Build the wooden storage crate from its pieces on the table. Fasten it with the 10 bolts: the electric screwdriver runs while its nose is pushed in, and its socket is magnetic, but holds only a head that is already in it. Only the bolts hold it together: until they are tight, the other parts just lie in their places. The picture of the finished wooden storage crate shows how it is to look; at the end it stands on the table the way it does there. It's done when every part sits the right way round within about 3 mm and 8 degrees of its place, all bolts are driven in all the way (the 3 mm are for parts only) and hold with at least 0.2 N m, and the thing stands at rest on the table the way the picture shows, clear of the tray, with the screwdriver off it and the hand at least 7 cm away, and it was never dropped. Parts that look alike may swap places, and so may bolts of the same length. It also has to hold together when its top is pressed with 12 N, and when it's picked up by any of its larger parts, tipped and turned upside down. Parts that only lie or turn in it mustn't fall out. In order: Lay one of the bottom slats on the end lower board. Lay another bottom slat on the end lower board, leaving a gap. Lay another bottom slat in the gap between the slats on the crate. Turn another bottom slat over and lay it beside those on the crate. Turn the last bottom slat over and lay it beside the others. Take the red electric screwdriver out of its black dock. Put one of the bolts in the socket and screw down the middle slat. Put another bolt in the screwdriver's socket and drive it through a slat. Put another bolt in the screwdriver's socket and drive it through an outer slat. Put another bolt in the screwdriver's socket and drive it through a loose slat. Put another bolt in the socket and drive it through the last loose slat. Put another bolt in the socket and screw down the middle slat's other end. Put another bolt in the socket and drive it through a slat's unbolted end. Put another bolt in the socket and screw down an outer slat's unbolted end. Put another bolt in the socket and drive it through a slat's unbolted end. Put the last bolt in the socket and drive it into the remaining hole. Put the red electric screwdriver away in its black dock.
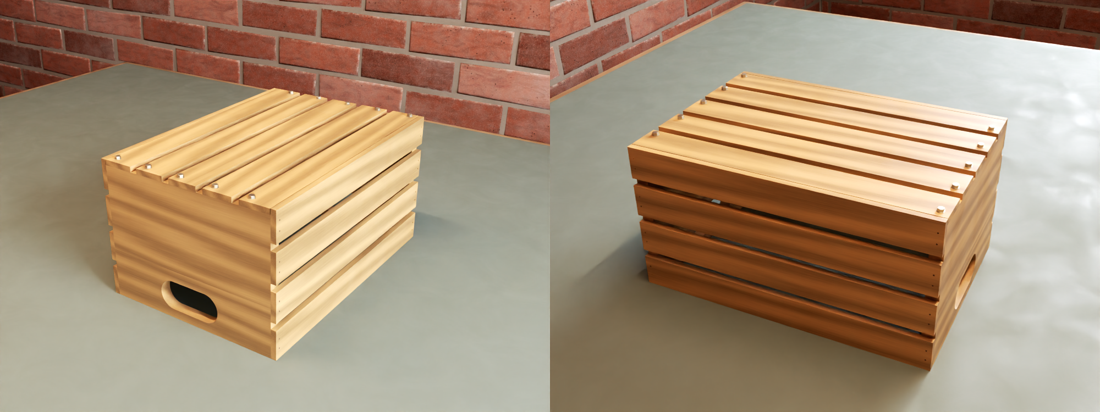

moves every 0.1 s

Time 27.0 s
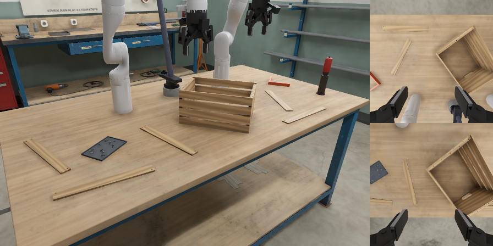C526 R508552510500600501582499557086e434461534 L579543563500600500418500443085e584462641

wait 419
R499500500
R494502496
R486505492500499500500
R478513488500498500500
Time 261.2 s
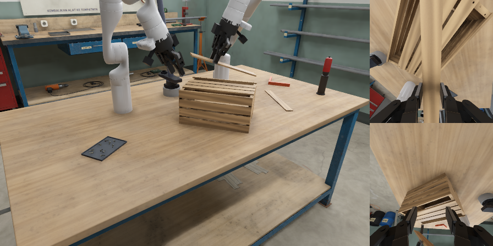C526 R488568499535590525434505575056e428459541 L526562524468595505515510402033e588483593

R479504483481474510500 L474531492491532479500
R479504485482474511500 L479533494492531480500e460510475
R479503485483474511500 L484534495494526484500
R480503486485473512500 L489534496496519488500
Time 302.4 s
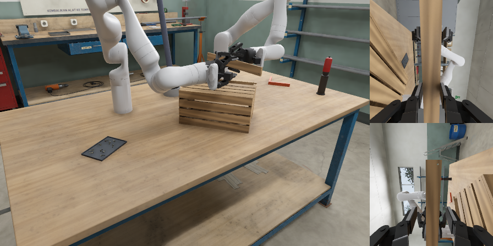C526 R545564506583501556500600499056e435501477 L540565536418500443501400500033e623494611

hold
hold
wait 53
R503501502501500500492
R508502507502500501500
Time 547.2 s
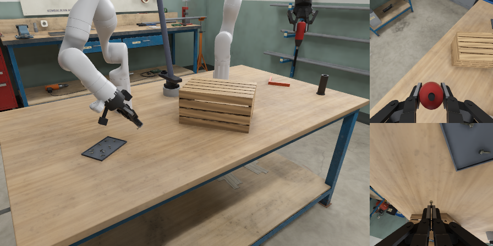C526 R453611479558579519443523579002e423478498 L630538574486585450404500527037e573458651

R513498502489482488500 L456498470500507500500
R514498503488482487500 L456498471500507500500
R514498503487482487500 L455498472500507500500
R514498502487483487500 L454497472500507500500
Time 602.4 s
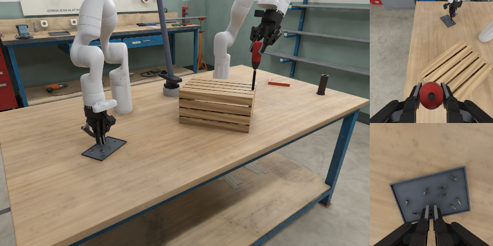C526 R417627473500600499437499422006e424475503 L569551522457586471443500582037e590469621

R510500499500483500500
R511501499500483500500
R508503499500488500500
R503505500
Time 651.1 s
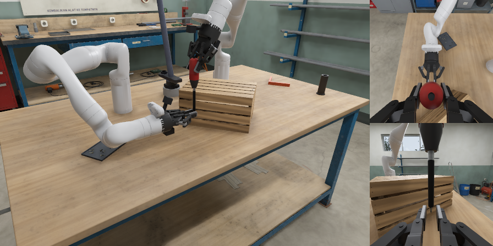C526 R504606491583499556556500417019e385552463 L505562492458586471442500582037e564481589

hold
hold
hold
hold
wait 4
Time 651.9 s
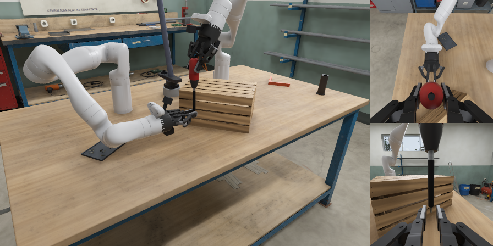C526 R504606491583499556556500417019e385552463 L505562492458586471442500582037e564481589

hold
hold
hold
hold
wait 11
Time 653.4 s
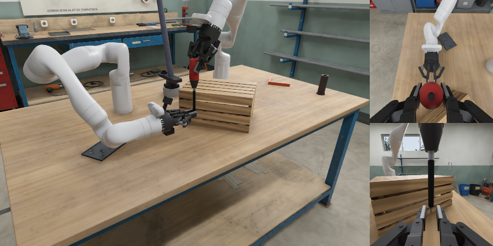C526 R504606491583499556556500417019e385552463 L505562492458586471442500582037e564481589

hold
hold
hold
hold
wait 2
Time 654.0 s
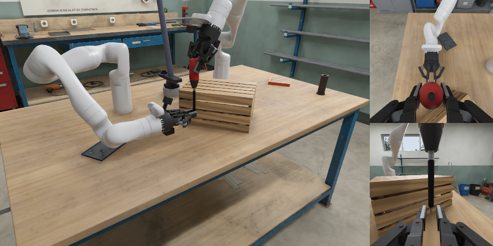C526 R504606491583499556556500417019e385552463 L505562492458586471442500582037e564481589

hold
hold
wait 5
R495500496 L500494500
R487500491500500501500 L501488501
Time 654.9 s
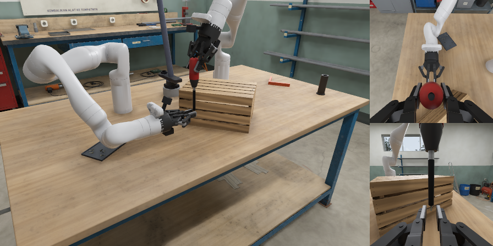C526 R502606490583499556556500417019e385552463 L505561492458586471442500582037e564481589

R478498487503501508500 L508480503499500501500
R473495489508501518500 L518475507
R473495492512503525500 L532475510499500502500
R475498495514505527500 L539478513498500503500
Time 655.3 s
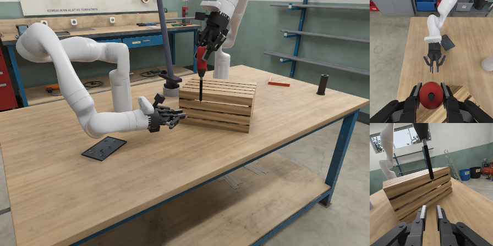C526 R492605486583514554550526417019e383536467 L514551496456584469442500582037e568477595

R475500497514507528500 L545482514498500503500e530490524
R475500497514508528500 L546483515498501503500
R475501498513509528500 L547484515498501503500
R474502498513510527492 L548486516498500503500
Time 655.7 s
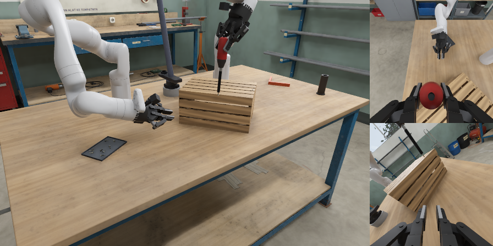C526 R481605485579537549521559422019e387513474 L534544502452581467443500582037e580473605

R473501498513512527500 L548489516499500503500
R471502498512514527500 L547490516499500503500
R472503498511515526500 L544494515499500503500
R473503499511516525500 L542496514498500503500
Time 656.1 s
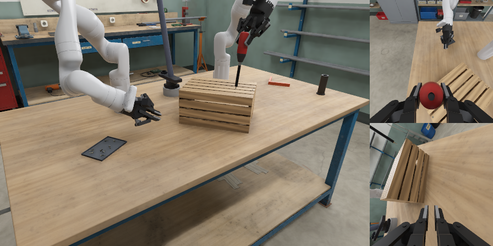C526 R470606485572555542485572432011e395495485 L551541507449579465443500582037e589471614

R473504499510517524500 L538499514498501502500
R473504499509517523500 L534500513498500502500e519503513
R473504499508518523500 L529501512499500502500
R474504499508519522500 L525502511499500502500
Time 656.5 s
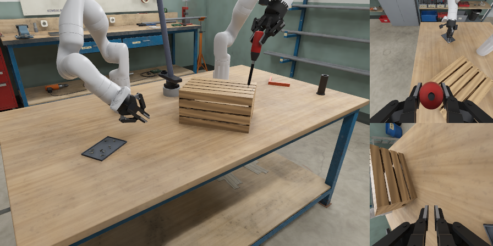C526 R457608484559574533441567456011e404482494 L567541513447576463443500582037e596471620

R474504499507520521500 L519505510
R474504500506521521500 L513507508
R475504499504521520500 L507506505
R476505499504521519500 L503503502
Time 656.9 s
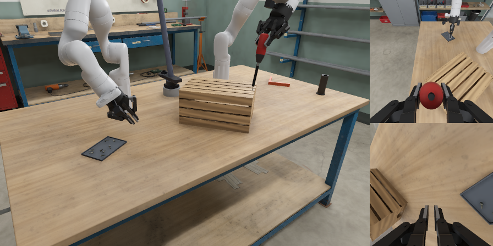C526 R446610484545586524414549485011e413475503 L572543516446575462443500582037e599472623

R476505500503522518500 L500501500
R478505500502522517500
R479505499501522516500
R479506499501522516500
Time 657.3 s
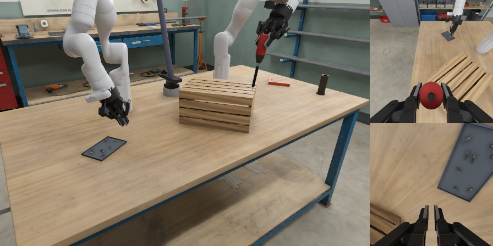C526 R437612484529594515405527518011e420470510 L572544516446575463443500582037e599472622

R479506500500522515500
R480505500499522514500
R482506500498522514500
R483508500497522514500
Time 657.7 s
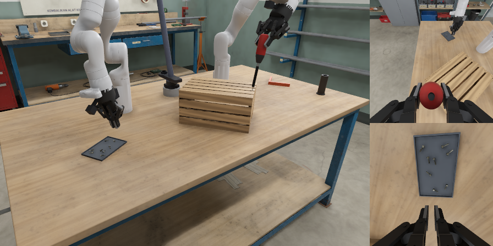C526 R429615484516598508411511545011e427468515 L572544516446575463443500582037e599472622

R483510500497522513500
R483512500496521512500
R488513501497515509500
R493512502499508505500
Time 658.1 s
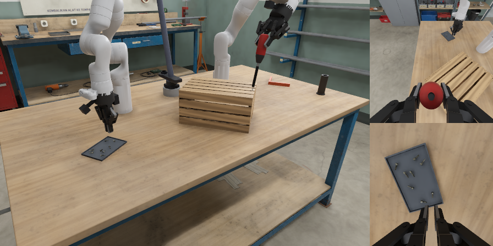C526 R422619484501600501427500569011e435469515 L572544516446575463443500582037e599472622

R497507500
hold
R500501500
hold
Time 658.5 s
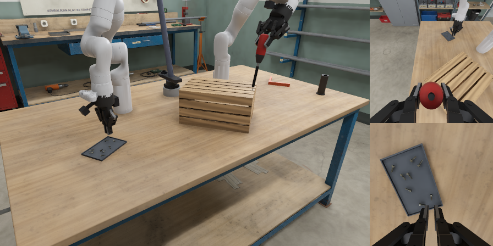C526 R422621485499600501429499570011e436470513 L572544516446575462443500582037e599472622

hold
hold
hold
hold
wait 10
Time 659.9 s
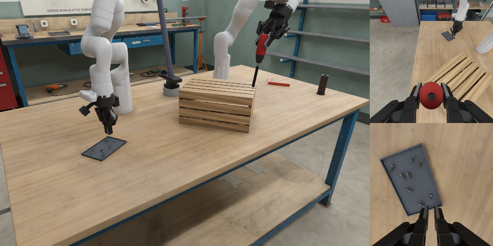C526 R422621485499600501429499570011e436470513 L572544516446575463443500582037e599472622

hold
hold
hold
hold
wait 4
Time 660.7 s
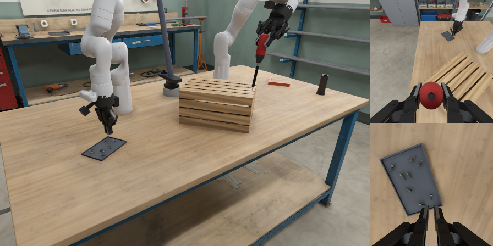C526 R422621485499600501429499570011e436470513 L572544516446575463443500582037e599472622

hold
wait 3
L500501500
L499504500
L499507501
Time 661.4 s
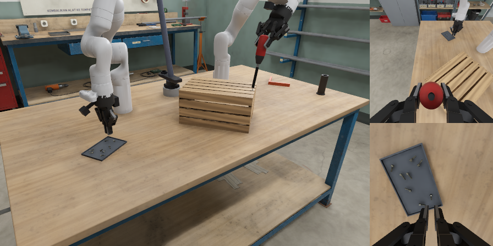C526 R422621485499600501429499570011e436470513 L572545516446575462443500582037e599472622

L499507501
L500505500
L500503500
L500503500
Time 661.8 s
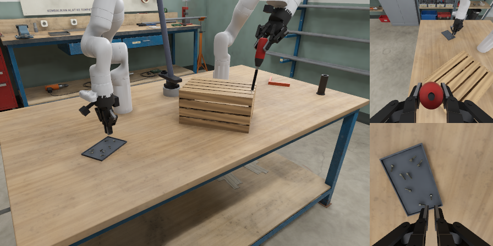C526 R422621485499600501429499570011e436470513 L572547516446575462443500582037e600472622

L500502500
L499502499501500500500
L495501497502500497500
L491501494504500495500
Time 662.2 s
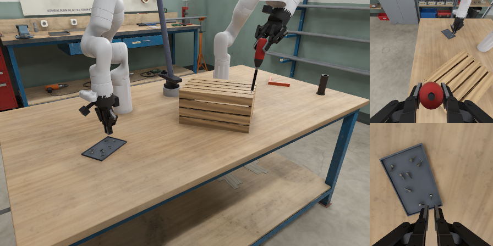C526 R422621485499600501429499570011e436470513 L570547515448578464443500582037e599472621

L489500493504500494500
L489502493504500494500
L490502493504500494500
L492503494504500495500
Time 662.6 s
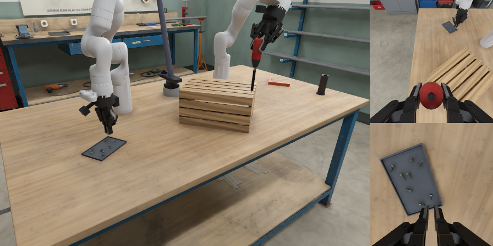C526 R422621485499600501429499570011e436470513 L566547512456584470443500582037e593472615

hold
hold
L501502500
hold
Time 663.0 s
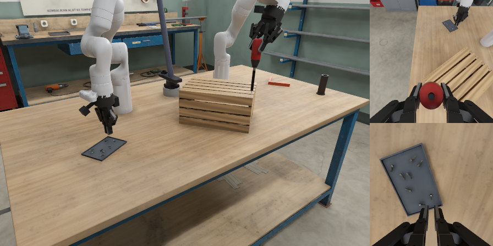C526 R422621485499600501429499570011e436470513 L566547512457585471443499582037e592472613

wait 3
L500502500
L500499500
L500497500
L500495500
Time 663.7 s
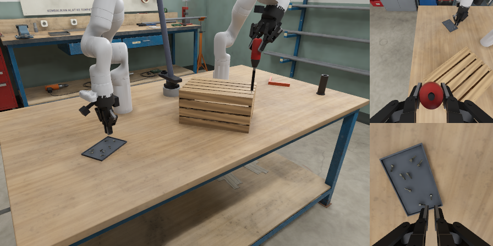C526 R422621485499600501429499570011e436470513 L566547512457585471443499582037e591472613

L502492502499500501500
L507491505496500504500
L512493508494500508500
L515496510493500509500
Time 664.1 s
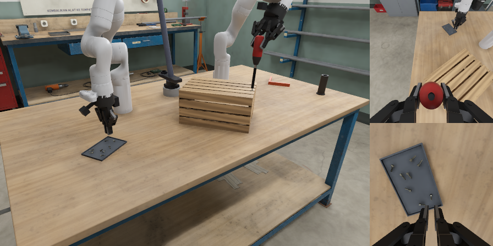C526 R422621485499600501429499570011e436470513 L568545514452581467443500582037e594472618

L513496510494500508500
L507497506497500505500
hold
L499499500
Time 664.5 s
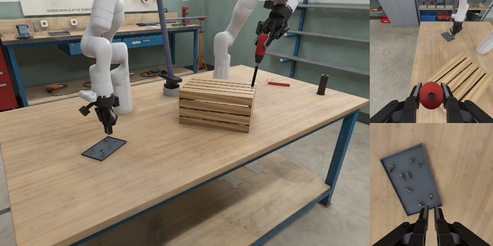C526 R422621485499600501429499570011e436470513 L571544516445575463443500582037e598472622

hold
hold
L500499500
hold
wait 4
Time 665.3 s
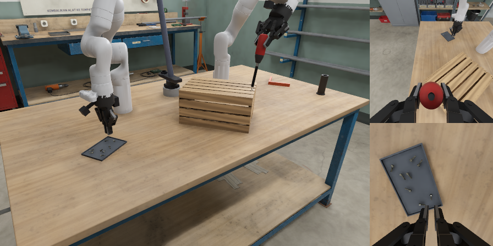C526 R422621485499600501429499570011e436470513 L571544516446575463443500582037e598472622

hold
hold
hold
hold
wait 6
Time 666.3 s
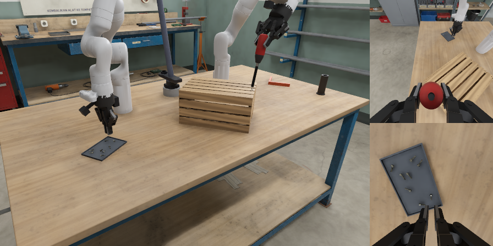C526 R422621485499600501429499570011e436470513 L571544516446575463443500582037e598472622

hold
hold
hold
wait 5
L501501500
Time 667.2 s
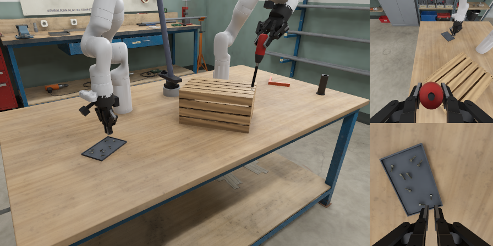C526 R422621485499600501429499570011e436470513 L571544516446575463443500582037e598472622

L502505501
L502508501
L502507501
L500505500
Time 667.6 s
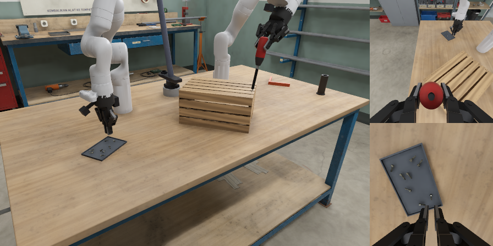C526 R422621485499600501429499570011e436470513 L572546516446575463443500582037e599472622

L500503500
L499503500
L500502500
L499502499500500499500
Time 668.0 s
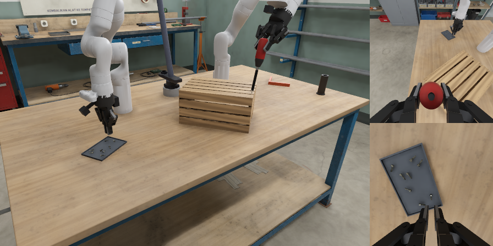C526 R422621485499600501429499570011e436470513 L572548516446575463443500582037e599472622

L495502497502500497500
L491501494504500495500
L490501493504500493500
L490501493504500494500
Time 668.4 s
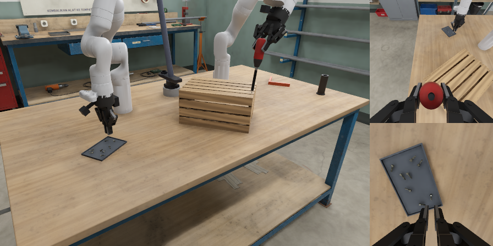C526 R422621485499600501429499570011e436470513 L569547514451580466443500582037e595472618

L490501493504500494500
L491499493504500495500
L493498496502500496500
hold
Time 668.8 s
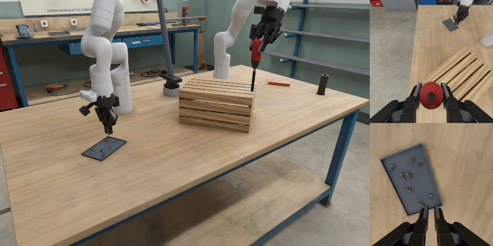C526 R422621485499600501429499570011e436470513 L566548512457586471443500582037e591472613

hold
hold
hold
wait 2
L500503500
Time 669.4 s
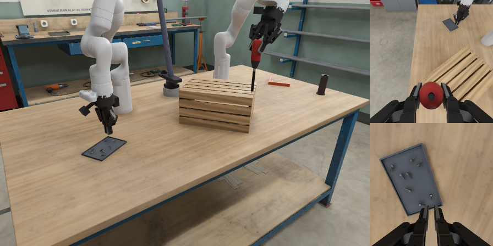C526 R422621485499600501429499570011e436470513 L566548512457586471443500582037e591472613

L500507500
L500507500
L500505500
hold
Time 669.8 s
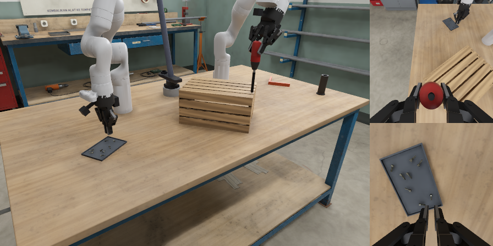C526 R422621485499600501429499570011e436470513 L565550512458586471443500582037e591472613

hold
L501504500500500501500
hold
hold
